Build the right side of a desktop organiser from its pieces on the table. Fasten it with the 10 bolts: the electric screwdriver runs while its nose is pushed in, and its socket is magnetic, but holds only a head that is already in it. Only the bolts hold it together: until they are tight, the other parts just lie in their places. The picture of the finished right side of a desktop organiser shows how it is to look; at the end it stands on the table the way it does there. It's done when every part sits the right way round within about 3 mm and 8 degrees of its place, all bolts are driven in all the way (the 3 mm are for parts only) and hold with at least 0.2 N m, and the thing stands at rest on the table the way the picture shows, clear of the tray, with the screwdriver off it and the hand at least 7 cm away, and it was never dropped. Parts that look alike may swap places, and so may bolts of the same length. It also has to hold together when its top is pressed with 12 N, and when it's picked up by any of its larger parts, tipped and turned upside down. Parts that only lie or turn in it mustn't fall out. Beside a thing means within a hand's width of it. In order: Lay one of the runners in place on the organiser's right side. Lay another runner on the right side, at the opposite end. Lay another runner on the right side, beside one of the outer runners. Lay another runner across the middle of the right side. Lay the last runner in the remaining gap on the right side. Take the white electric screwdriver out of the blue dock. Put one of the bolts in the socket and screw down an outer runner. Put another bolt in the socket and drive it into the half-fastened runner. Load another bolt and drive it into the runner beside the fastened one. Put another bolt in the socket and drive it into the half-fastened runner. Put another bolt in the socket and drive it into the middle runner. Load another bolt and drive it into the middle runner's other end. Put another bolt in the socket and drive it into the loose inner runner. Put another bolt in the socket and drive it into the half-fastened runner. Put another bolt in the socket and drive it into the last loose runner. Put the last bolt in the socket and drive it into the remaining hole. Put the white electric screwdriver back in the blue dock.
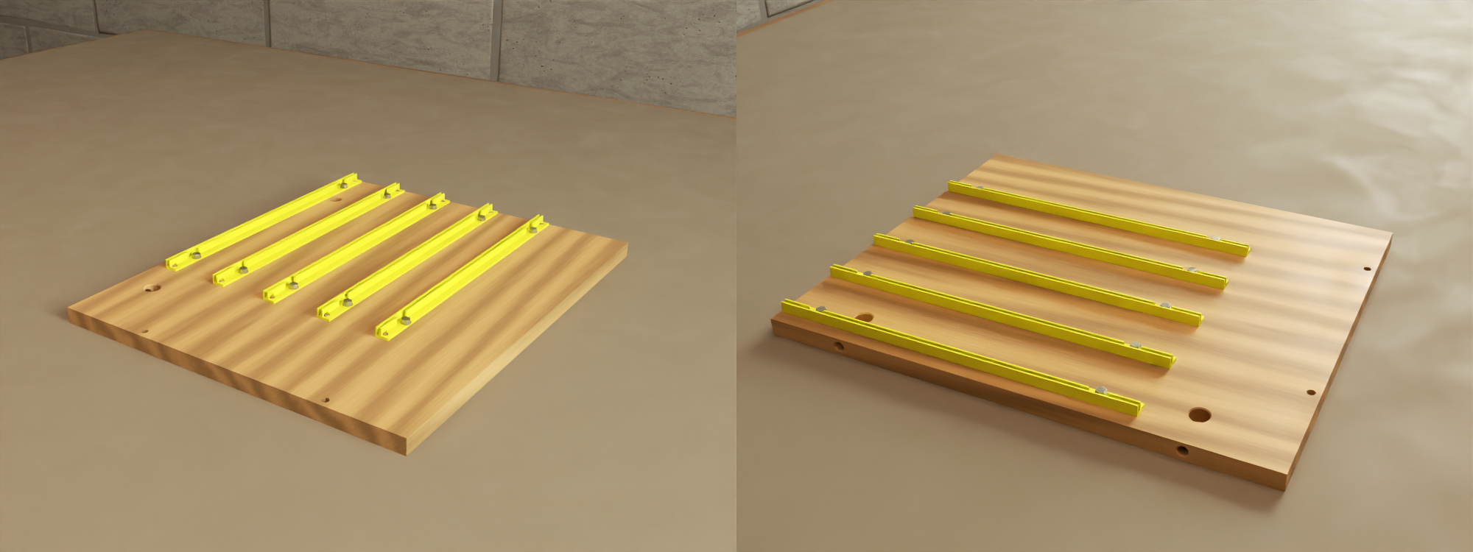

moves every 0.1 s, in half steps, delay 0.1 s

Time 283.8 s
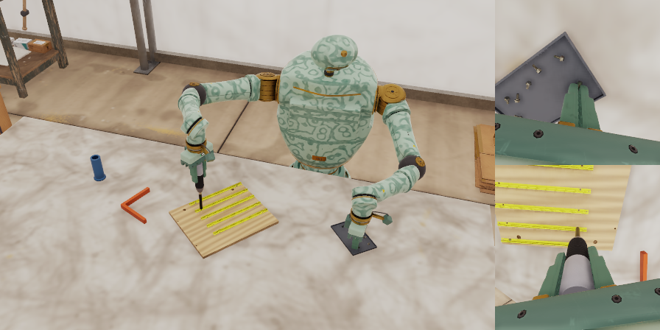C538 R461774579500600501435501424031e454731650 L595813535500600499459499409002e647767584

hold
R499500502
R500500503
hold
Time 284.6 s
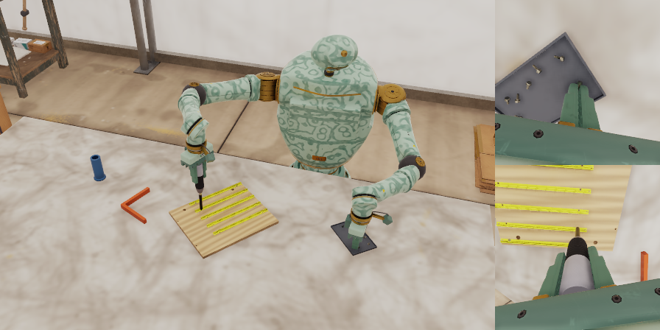C538 R462774579500600500435501424031e454731650 L595813535500600499459499409002e647767584

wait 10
L500490500
R500502500 L500474500
R500504500 L496452502502498501500
R500508503 L494436505502492501500
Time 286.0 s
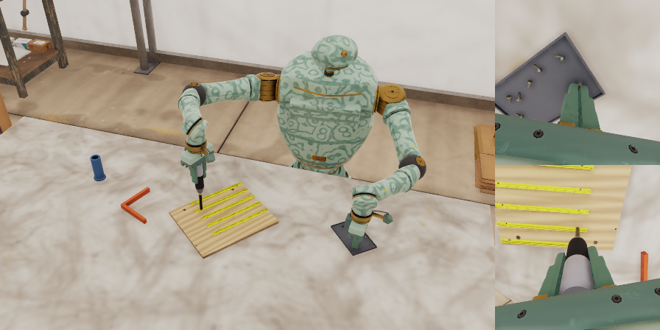C538 R462774578500600501435501424031e454731650 L595811535500600499459499409002e648766584

R500508503 L475442514506474505500
R499508502 L451464526514448511500
R500508500 L432486534522428514500
L424496538526416515500
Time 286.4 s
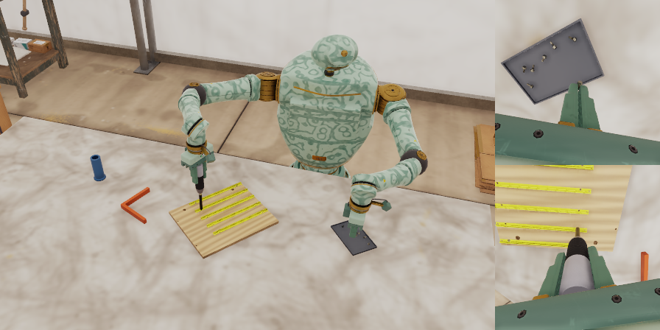C538 R461775579500600500435500424031e454732650 L588800538494600505484504401002e644758582

L419500542532412511500
L418500543534412508500
L416500542538412506500
L417498540540414503500
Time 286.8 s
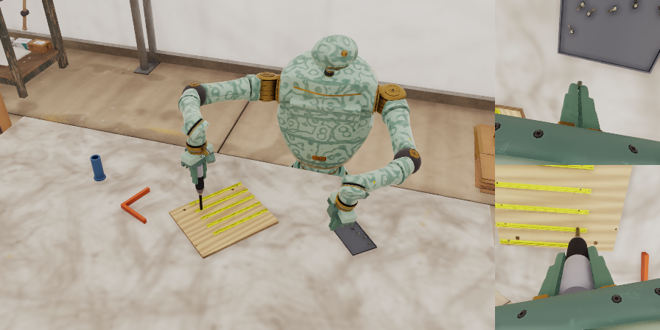C538 R462775579500600500435500424031e454732650 L571800547479596519544527414002e638757581

L417498540546416499500e461504508
R499508502 L418498543548418496500
L418498543552418494500
L419498542553422492500
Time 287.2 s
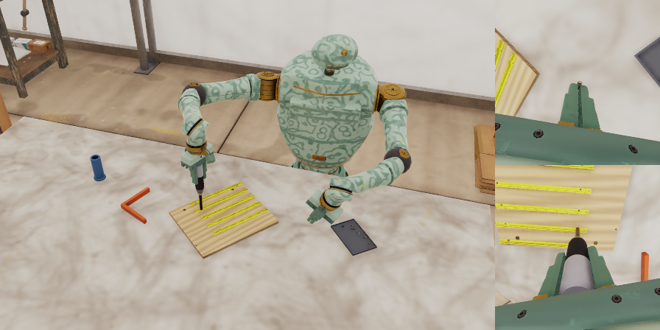C538 R462775579500600500435500424031e454732650 L554800557465588533582546467002e629758583

L418498539556424489500
L418498539559428484500
L418498539563430482500
R500506500 L420496537566434482500
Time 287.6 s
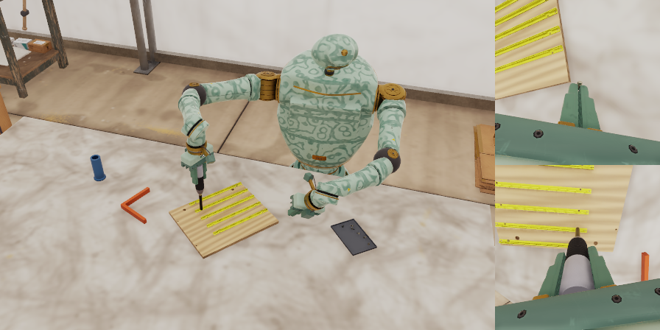C538 R462775579500600500435500424031e454732650 L537800565452575544587537533002e619759585

L426502535562442481500
L440508530552454484500e451518526
R499508502e499510502 L460520520536470489500
L481534508516486495500
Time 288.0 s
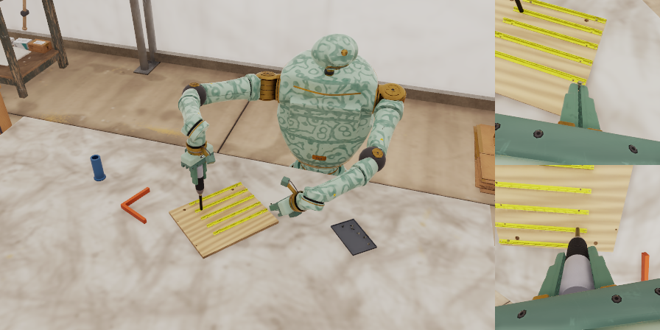C538 R462776579500600501435501424031e454731650 L524800571442563552571507570002e611761589

R500508500 L494540501
L498532499
L500522500
L500516500
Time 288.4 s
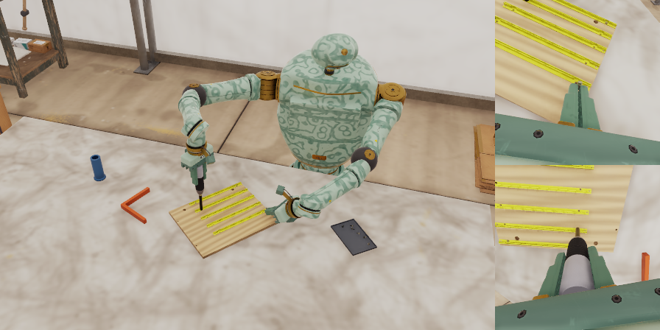C538 R462776579500600501435501424031e454732650 L522807572441560553567500575002e606764593

L500512500
L500506500
hold
R500508500
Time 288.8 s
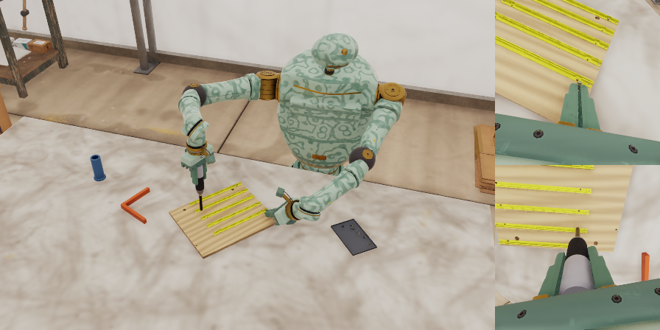C538 R462776579500600500436500423030e454732650 L522809572440560553567500575002e605764593

hold
hold
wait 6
R500504500
R500502500
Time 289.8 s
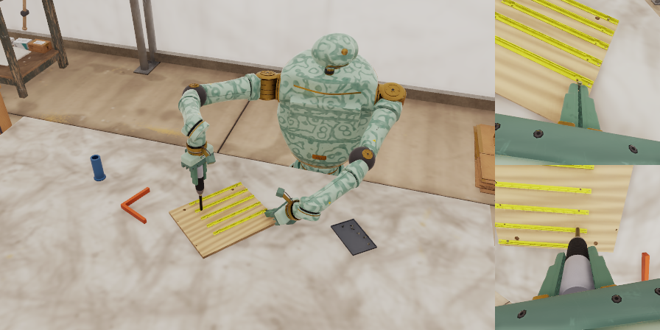C538 R462776579500600500435500424031e454732650 L522809572440560553567500575002e605764593

R500500500
R499496502
R499492502
R500490500
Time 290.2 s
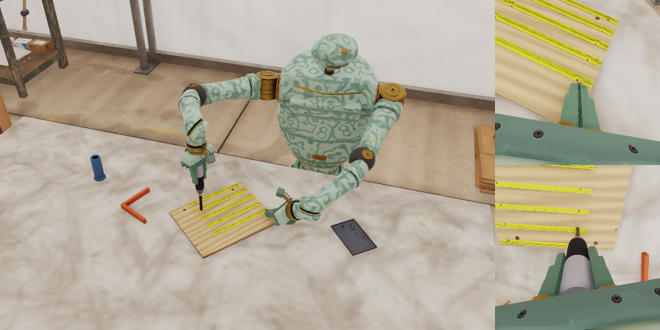C538 R462775579500600500435500424031e454732650 L522809572440560553567500575002e605764593

R500476500
R500458500 L502508501
R509448502 L502504501
R527444500 L502496501
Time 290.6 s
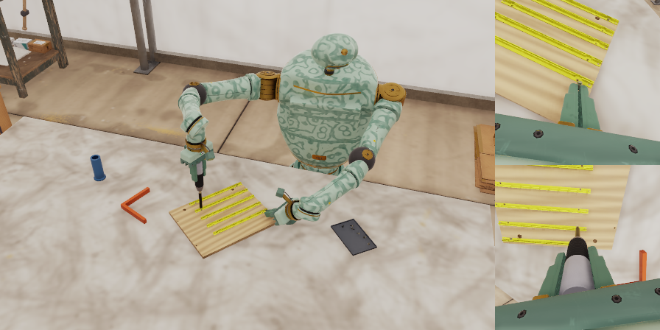C538 R461771579500600500435501424031e455730649 L521809572440560553567500575002e605764593

R554444501 L503480502500498500500
R579446504 L505458504504494505500
R592450507 L514442508510486517500
R591456506 L524432515517476530500
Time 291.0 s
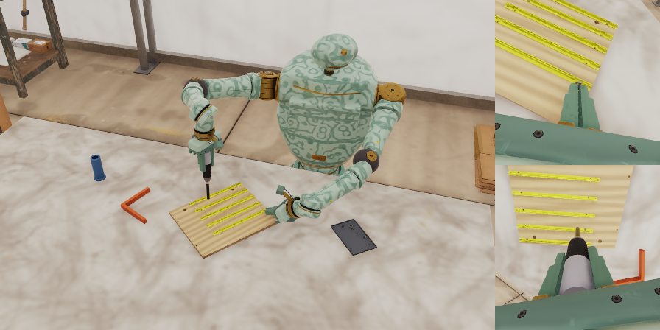C538 R471760579500600500435500424031e457724647 L522805572439559552565500576002e610765591

R588458503 L531426518526468539500
R591456506 L530422520528466543500
R595452506498500499500 L523426520526472539500
R599450504 L510448517516482525500
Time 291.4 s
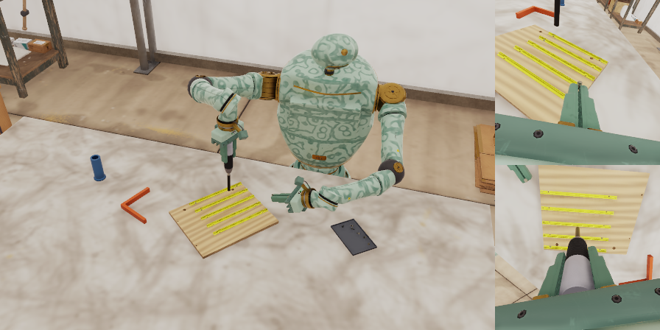C538 R493750580500600500435500424031e463717641 L527788576415531542545502589002e638778590

R598452503 L496472512508492513500
R598454503
R596458505e550480460 L498496503
R586468499
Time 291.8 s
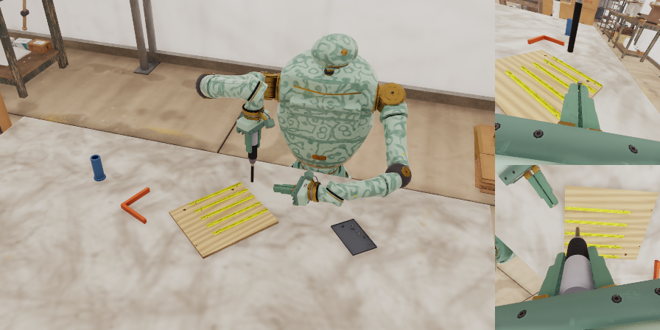C538 R511742580500600500435500424031e471712635 L527783578410521539540501592002e640781591

R570484497
R546496495
R526502495
R511502496
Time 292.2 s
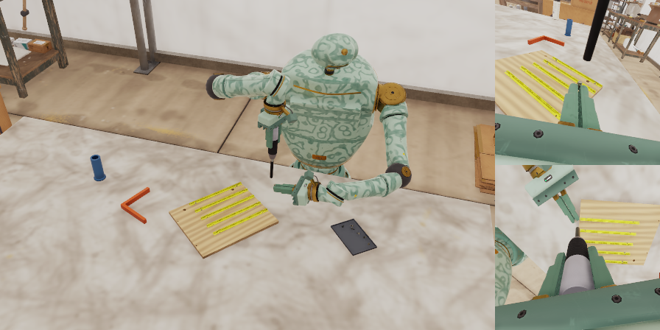C538 R526738579500600500435500424031e480711628 L527783578410521539540501592002e640780591

R503500500
hold
hold
hold
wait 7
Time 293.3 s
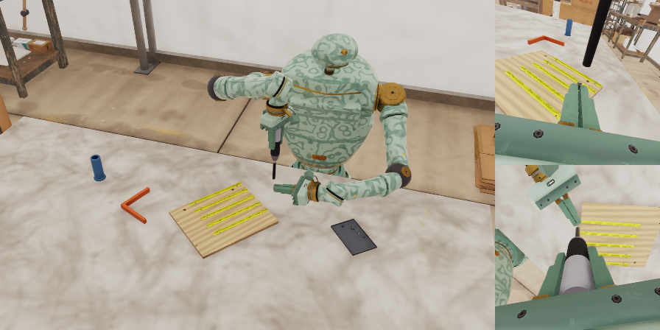C538 R527738579500600500435500424031e480711627 L527783578410521539540501592002e640780591

hold
R503506500
R505518496
R505524496
R504520498
R502512501
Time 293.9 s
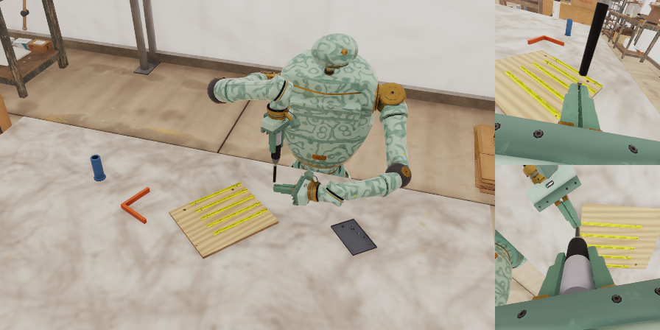C538 R528742578500600500435500424031e480714626 L527783578410521539540501592002e640780591

R500506503
R500502503
hold
R500500503
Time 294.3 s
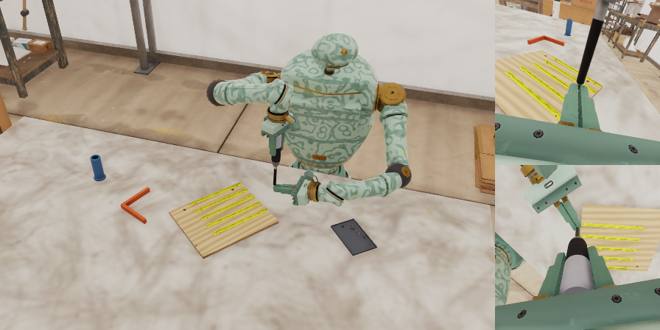C538 R528744578500600500435500424031e479715626 L527783578410521539540501592002e640780591

hold
hold
L500496500
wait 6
R500498503501480498500
R500498503501436498500
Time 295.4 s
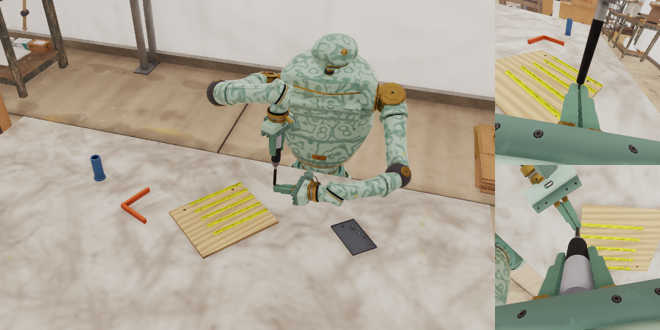C538 R528744578500600499435500424031e479715626 L527783578410521539540501592002e640780591

R500498503503400500500
R500498503502388501500e501486506
R500498503500412500500
R500498503500466500500
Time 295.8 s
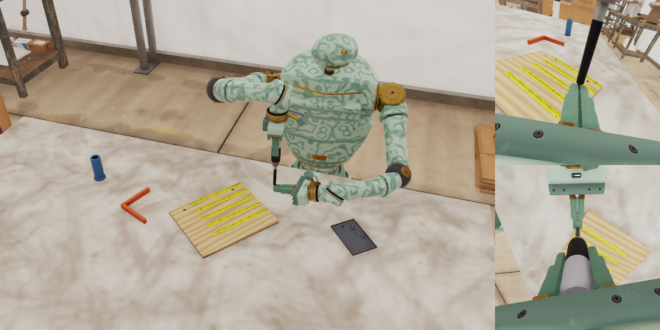C538 R528744578500600500490500400031e479712627 L527783578410521539540501592001e639780591

R500496503503484500500
R500496503502446501500
R500496503502404501500
R500496503502388501500
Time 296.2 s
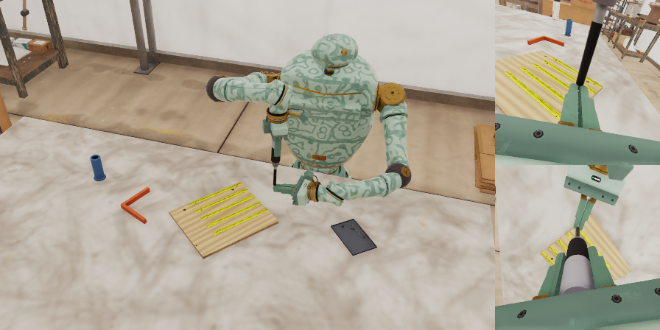C538 R528744578501600500532500405031e479710628 L527783578410521539540501592001e640781591

R500496503502410501500
R500498503500466500500
R500498503500504500500
R500498503502512501500
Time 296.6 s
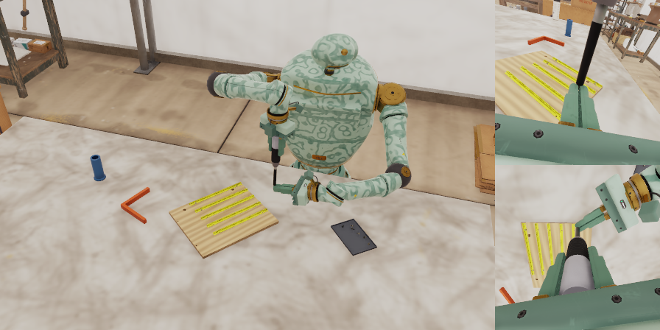C538 R528744578500600501572500431031e480708629 L527783578410521539540501592001e640781591

hold
R500496503
R500494503
hold
